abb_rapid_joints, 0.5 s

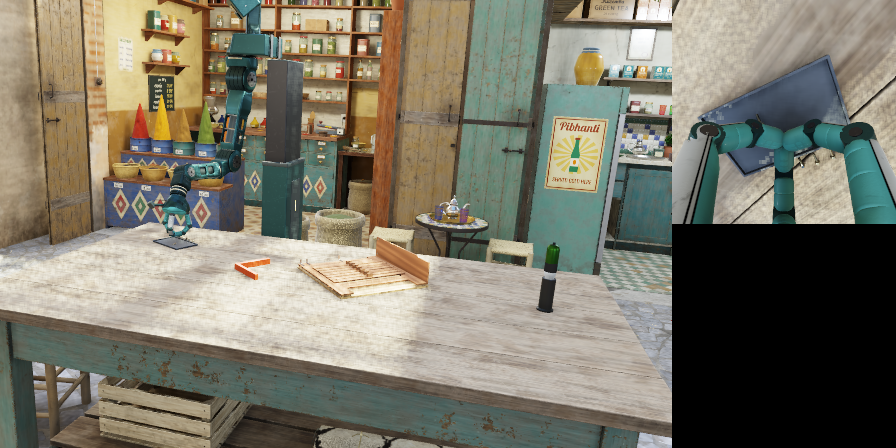R joints -76 8 84 16 -53 150, 161 413 27, 6 4 -100, 17 -98 -3, 0, tips 0 -9 137, 6 4 134, -7 4 137. Torso joints 739. Base. Camera -913 2293 605, 23 -95 -23, -97 -25 5
MoveAbsJ [-76.5,7.9,84.3,15.9,-53.4,150.2], vmax, fine, tool0;
g_MoveTo 0.0;
Set_thumb [0.0,-8.9,136.7];
Set_index [6.3,3.6,134.5];
Set_middle [-7.4,4.2,136.6];
Set_torso [739.0];
Set_base [0.0,0.0,0.0];

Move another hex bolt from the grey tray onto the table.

MoveAbsJ [-77.3,9.0,84.3,25.4,-67.9,120.9], vmax, fine, tool0;
Set_thumb [0.0,-1.5,131.1];
Set_index [-3.1,-1.8,127.1];
Set_middle [5.7,-1.8,124.6];
Set_base [-0.2,0.0,0.0];
